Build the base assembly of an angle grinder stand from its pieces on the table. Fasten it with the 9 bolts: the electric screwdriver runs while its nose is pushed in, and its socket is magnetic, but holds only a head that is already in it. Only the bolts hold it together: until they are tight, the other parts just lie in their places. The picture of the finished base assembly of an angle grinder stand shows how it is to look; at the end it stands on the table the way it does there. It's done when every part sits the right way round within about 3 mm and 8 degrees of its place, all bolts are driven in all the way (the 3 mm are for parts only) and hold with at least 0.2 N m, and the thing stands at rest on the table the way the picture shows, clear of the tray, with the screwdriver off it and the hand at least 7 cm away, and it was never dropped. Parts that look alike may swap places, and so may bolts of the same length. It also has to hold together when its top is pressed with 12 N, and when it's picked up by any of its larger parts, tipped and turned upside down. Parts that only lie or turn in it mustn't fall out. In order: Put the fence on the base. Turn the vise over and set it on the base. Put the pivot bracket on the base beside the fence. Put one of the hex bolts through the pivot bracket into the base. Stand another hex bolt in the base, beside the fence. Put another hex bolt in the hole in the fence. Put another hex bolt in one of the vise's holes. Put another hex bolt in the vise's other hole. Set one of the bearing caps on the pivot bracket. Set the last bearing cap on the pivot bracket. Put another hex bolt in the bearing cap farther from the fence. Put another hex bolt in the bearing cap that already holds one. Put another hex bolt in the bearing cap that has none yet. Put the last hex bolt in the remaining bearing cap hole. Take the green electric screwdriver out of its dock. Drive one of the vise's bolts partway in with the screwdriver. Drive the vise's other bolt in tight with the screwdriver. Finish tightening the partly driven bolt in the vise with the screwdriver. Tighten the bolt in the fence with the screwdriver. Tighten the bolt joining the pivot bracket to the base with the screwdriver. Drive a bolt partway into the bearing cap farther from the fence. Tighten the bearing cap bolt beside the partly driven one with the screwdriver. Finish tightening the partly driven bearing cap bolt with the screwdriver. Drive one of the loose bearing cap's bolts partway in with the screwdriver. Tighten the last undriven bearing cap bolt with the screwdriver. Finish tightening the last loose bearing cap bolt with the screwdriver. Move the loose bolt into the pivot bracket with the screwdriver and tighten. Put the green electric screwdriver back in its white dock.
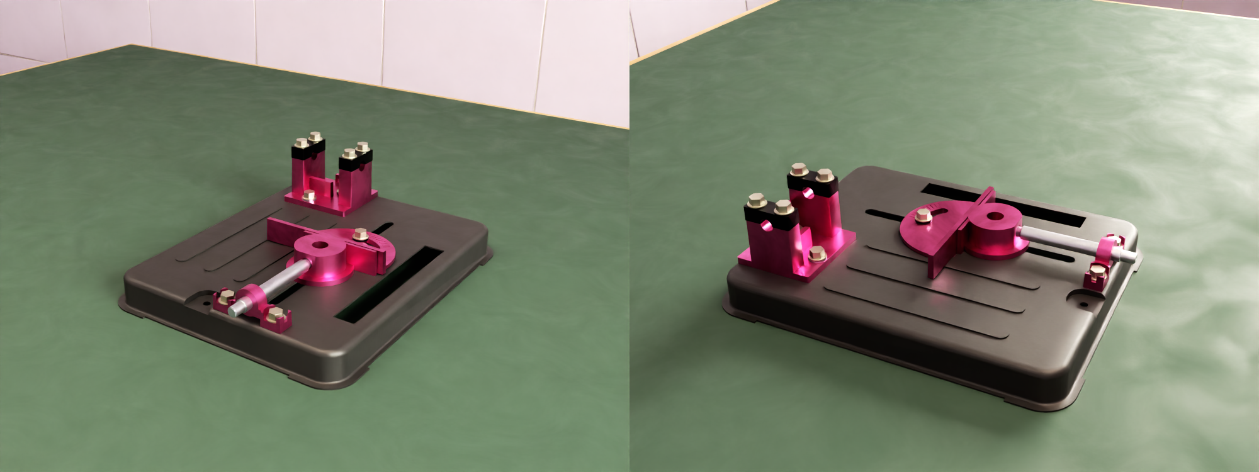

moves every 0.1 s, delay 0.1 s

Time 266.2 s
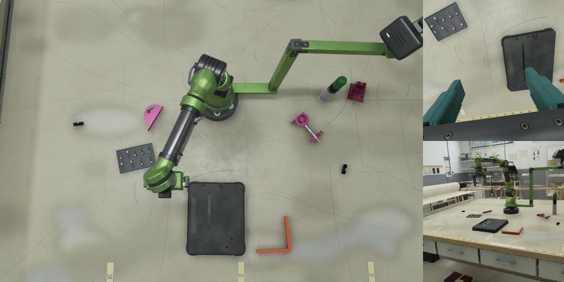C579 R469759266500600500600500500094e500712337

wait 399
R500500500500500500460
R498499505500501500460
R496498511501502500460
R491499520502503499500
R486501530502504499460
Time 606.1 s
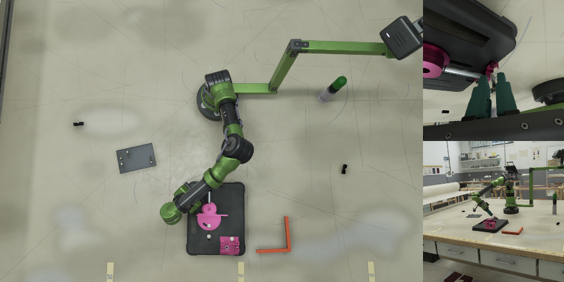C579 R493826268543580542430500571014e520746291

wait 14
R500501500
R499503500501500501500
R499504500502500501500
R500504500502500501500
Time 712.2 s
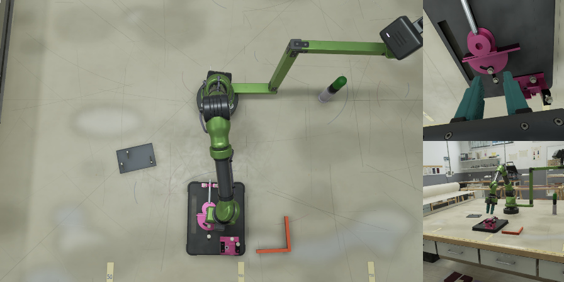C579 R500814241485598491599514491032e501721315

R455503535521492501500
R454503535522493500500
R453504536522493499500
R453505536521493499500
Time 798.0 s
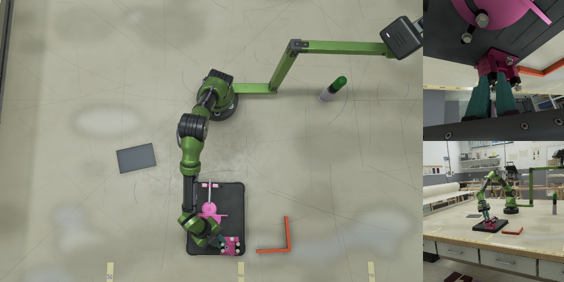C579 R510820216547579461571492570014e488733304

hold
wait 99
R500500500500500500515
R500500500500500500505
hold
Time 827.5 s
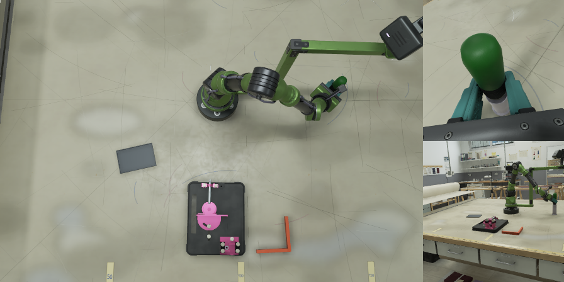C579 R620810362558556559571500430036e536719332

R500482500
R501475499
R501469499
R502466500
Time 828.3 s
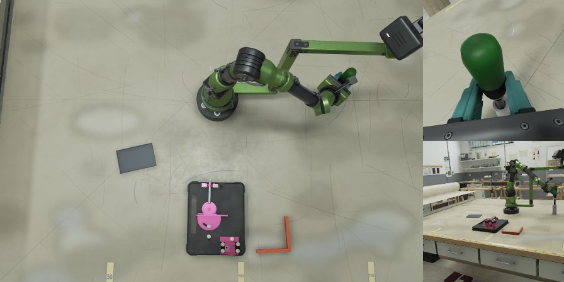C579 R621786361558556559571500430036e523712345

R495472487500503499500
R491478477500505500500
R487485465501507500500
R483491456501509500500
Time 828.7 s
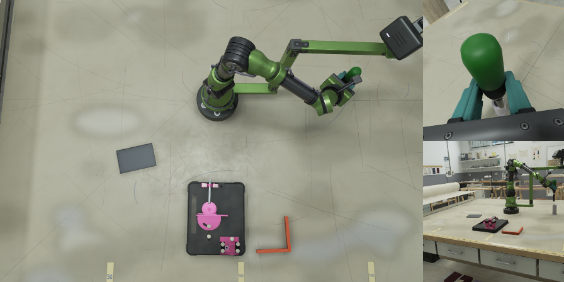C579 R618776355561556556568500426036e518711349

R478496453500510500500
R475499453500510500500
R473498453500510500500
R471498453500510500500
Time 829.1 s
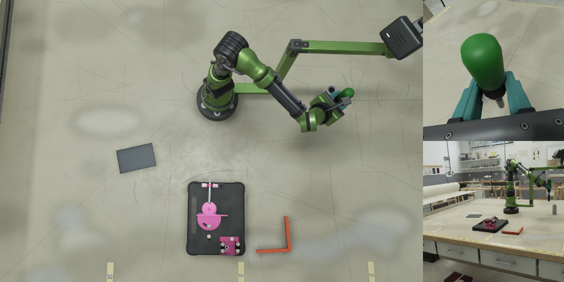C579 R609774335569556547556500417036e513710352

R470499454500510500500
R468500456500510500500
R464501459500510500500
R461502461500510500500
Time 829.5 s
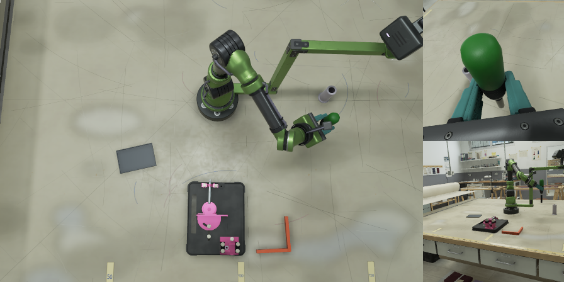C579 R595773315575556536543500410036e511710352

R459502463500510500500
R458501465500511500500
R457502467500511500500
R456504468500510500500
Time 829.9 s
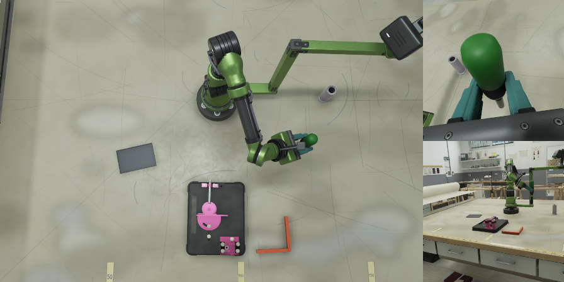C579 R577774299580556523528500404036e509710353

R455505470500510500500
R454505471500510501500
R453505473500510501500
R452505476500510500500
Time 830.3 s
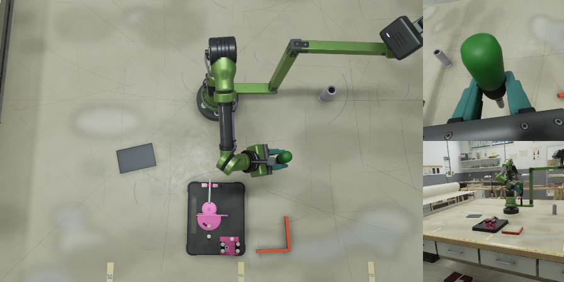C579 R557776286582556510512501401036e508710350

R451508478500510500500
R449511480500510500500
R448513482499511500500
R449514485500511500500
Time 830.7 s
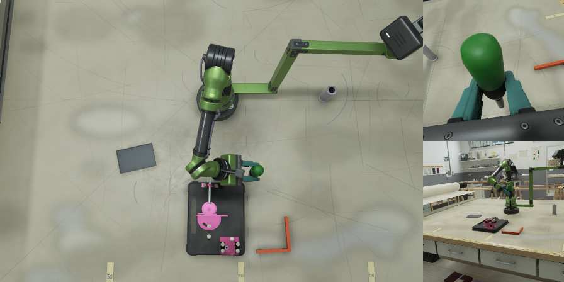C579 R536779276583556498497501400036e506711343

R455516487500510500500
R461519488500509500500
R469520492500508500500
R476519495500506500500
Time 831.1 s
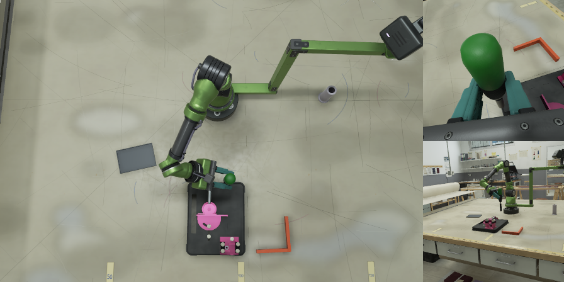C579 R513788269581556484480501402036e501713333

R485516498500504500500
R493511499
R498506499500501500500
hold
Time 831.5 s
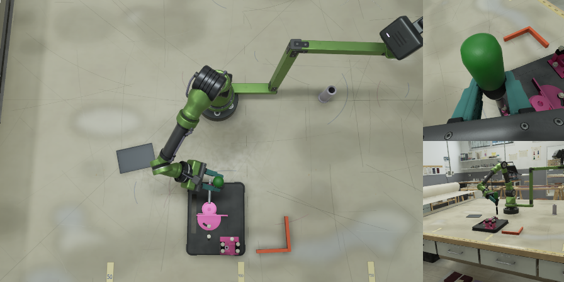C579 R508794268580556480475501403036e499715329

hold
hold
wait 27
R499503500499500500500
R499505499
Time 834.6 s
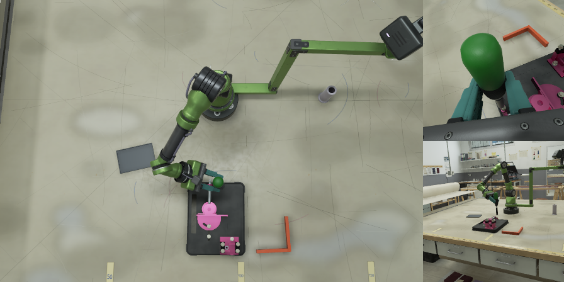C579 R508795268580556479475501403036e499715329

R499507499
R499508499
R500509500
R500509500
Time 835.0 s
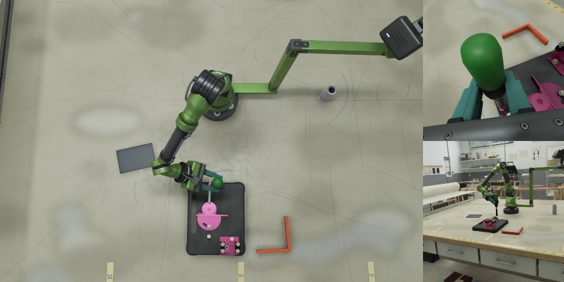C579 R508798268580556479475500403036e498716326

R500510500
R500510501
R500508501
hold
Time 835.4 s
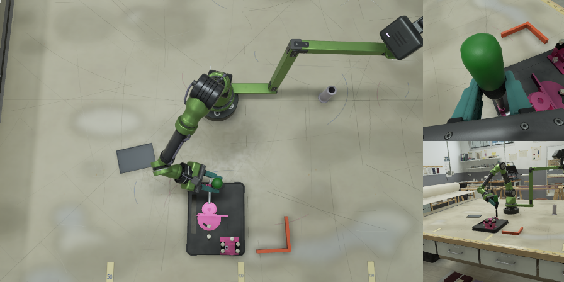C579 R508801267581555478474499403036e497717325

R500507502
R501506502
hold
hold
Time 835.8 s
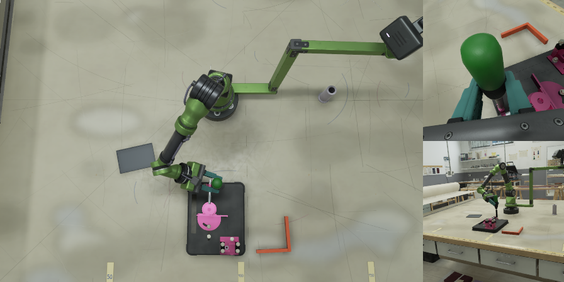C579 R508801267581555478474499403036e497717325

R500506502
hold
hold
hold
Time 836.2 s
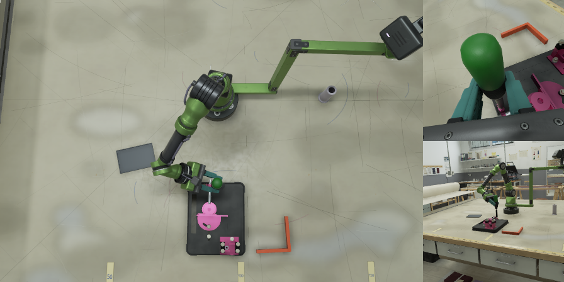C579 R508801267581555478474499403036e497717325

R499506502
R498506503
R498506503
R497506503
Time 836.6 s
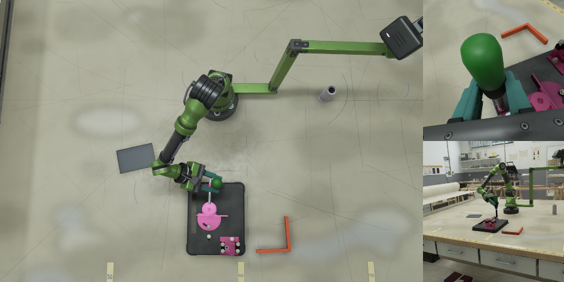C579 R507801268581554478474499403036e497717324

hold
hold
hold
hold
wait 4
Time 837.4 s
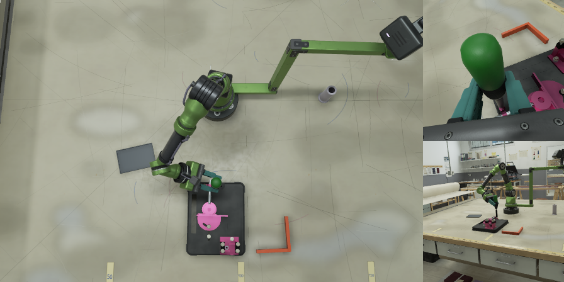C579 R507801268581554478475500403036e497717324

hold
R499506502
hold
hold
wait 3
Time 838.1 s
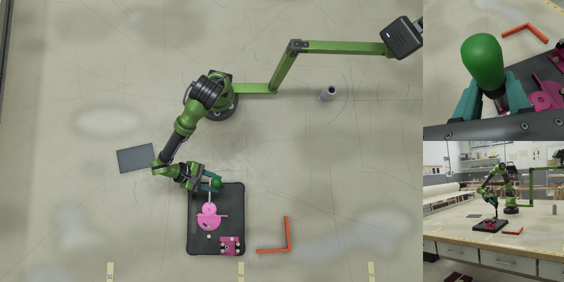C579 R507801268581554478474499403036e497717324

hold
hold
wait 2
Re496500502
hold
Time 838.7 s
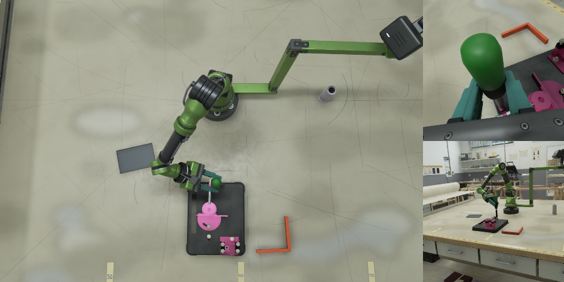C579 R507801268581554478474499403036e496717325

hold
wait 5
R499505502
R499503502
R499499502
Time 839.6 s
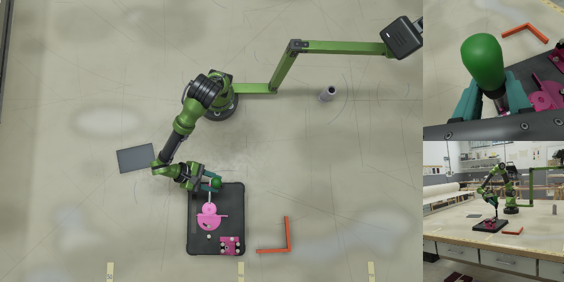C579 R507801268581554478475499403036e496717325

R498495502
R499491502
R502487500
R504488499
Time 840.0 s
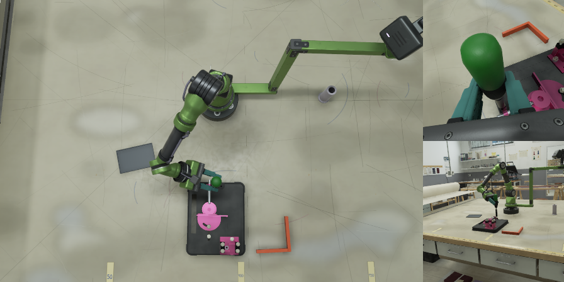C579 R507797269580556479475500403036e497715328

R505492499
R505496499
R504498499
R503499499
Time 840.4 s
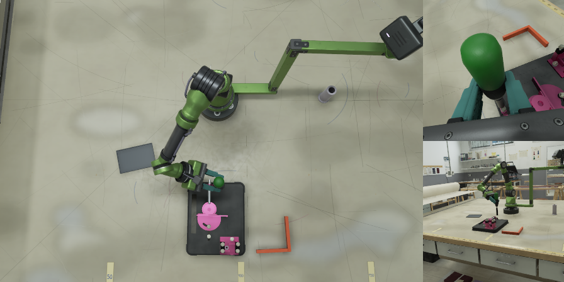C579 R509795268580556479475500403036e498715330

hold
R500500500
hold
hold
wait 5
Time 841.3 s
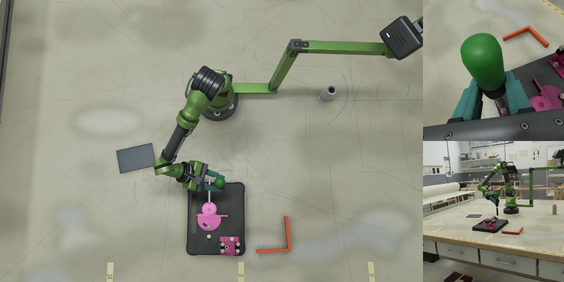C579 R509795268580556479475500403036e498715330

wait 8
R499500500
R495502500
R492505499
R494508499
R498510500
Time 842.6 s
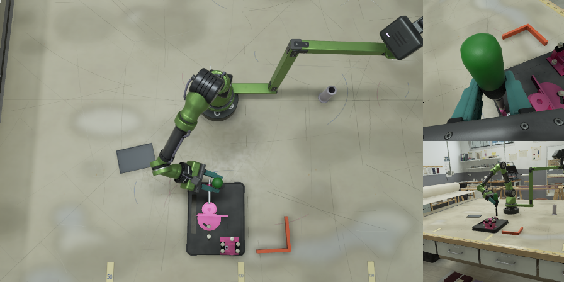C579 R507798268580556479475500403036e497716327

R500510500
R500510500
R500509500
R501506501
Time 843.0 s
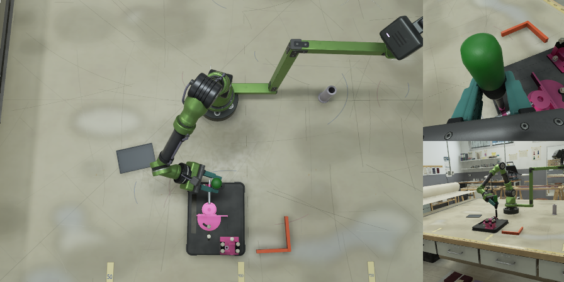C579 R507801267580555478475499403036e496717325

R501504502
R501503502
hold
R501504501
hold
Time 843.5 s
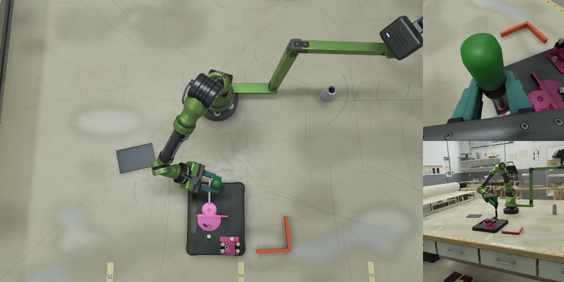C579 R507801267580555478474499403036e496717325

hold
R501504502
R501505502
R500505502
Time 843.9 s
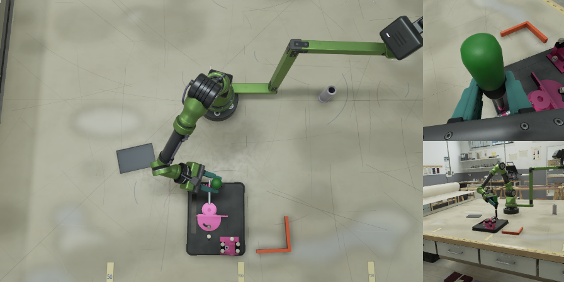C579 R507801267580555478474499403036e496717325

hold
R500504503
R500505503502500501500
hold
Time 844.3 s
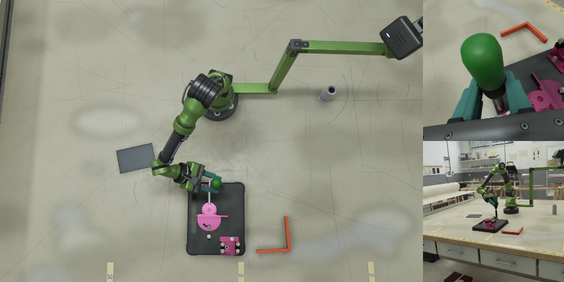C579 R507801268581555478474498403036e496717325

hold
hold
R500505503
hold
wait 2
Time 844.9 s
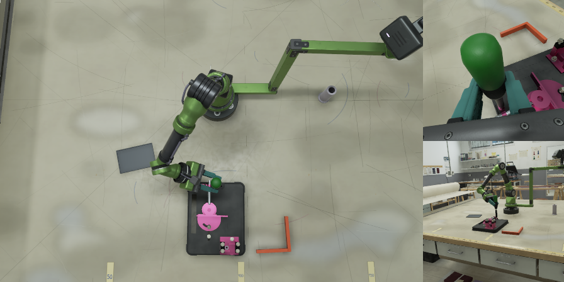C579 R507801268581555477474498403036e496717325

hold
hold
hold
hold
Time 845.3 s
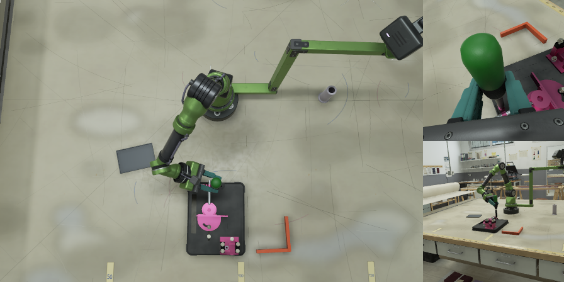C579 R507801268581555477474498403036e496717325

R500506503
hold
hold
hold
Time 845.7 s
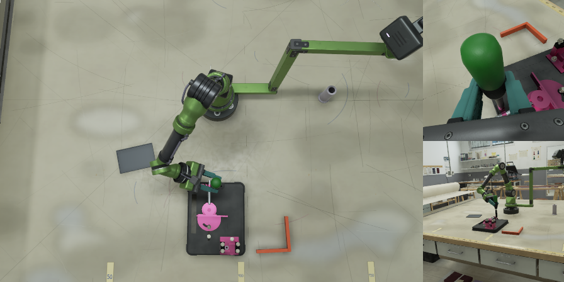C579 R507801268581555477474498403036e496717325

hold
hold
hold
hold
Re497501500
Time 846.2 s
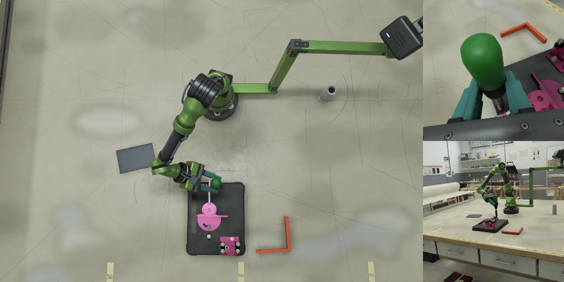C579 R507801268581555477474498403036e496717325

hold
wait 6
R500505503
R500503503
R500499503
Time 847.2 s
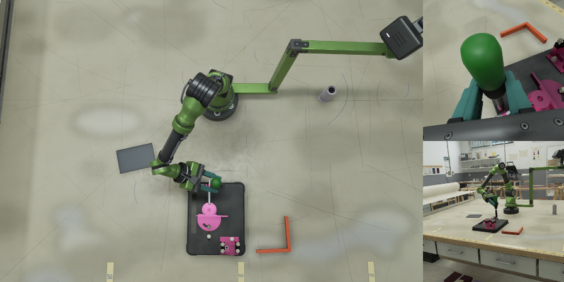C579 R507801268581555477474498403036e495717326

R500495503
R500492502
R502488500
R503488499
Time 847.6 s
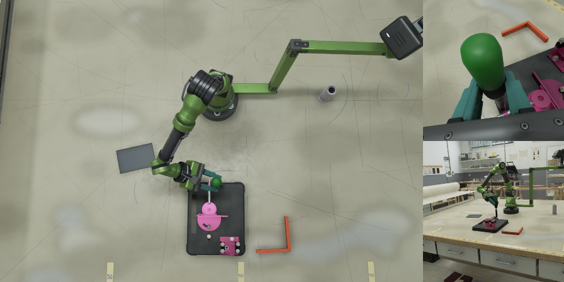C579 R507799268580556479474500403036e496716328

R504491499
R504494498
R503498498
R502500499
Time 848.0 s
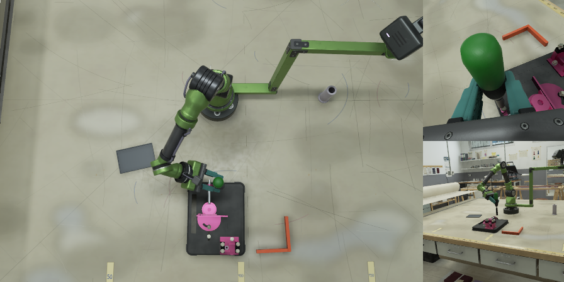C579 R508795268580556479474500403036e497715330

hold
hold
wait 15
R498500499
R495504499
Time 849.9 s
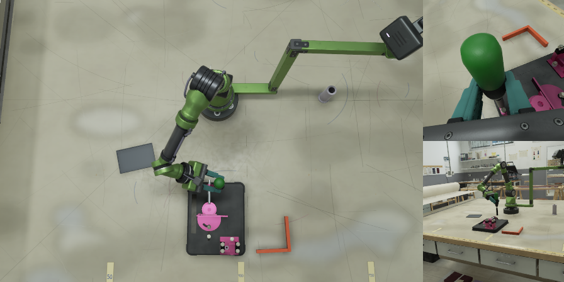C579 R509795268580556479474500403036e497715330

R493507500
R496509500
R499510500
R500511500
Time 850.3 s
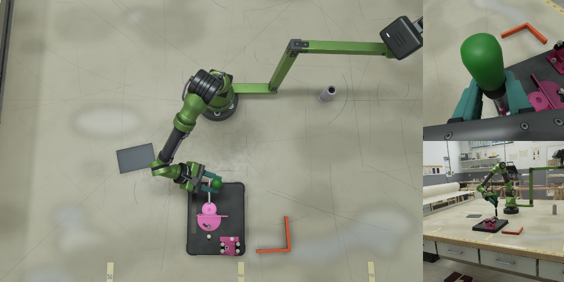C579 R507799267580556479474500403036e496716327

R500510500
R500509501500499500500
R500506502
R502505502
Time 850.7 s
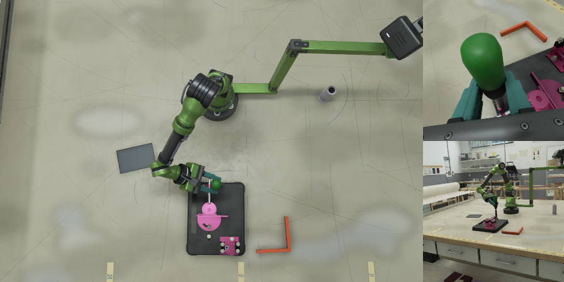C579 R506801267580556479475500403036e495717325

R502504500
hold
hold
hold
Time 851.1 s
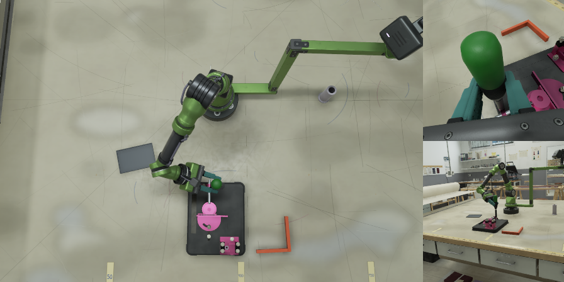C579 R507801267581556480475501403037e495717325

hold
hold
hold
R500505501
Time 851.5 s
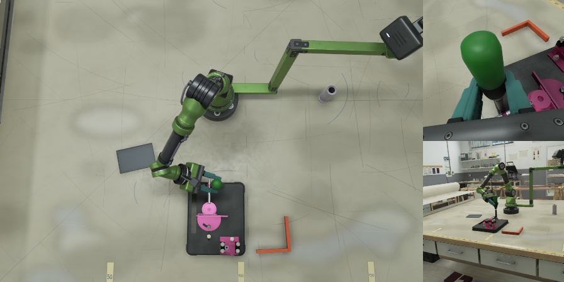C579 R507801267581556480475501403037e495717325

R500505502
hold
R501504502
hold
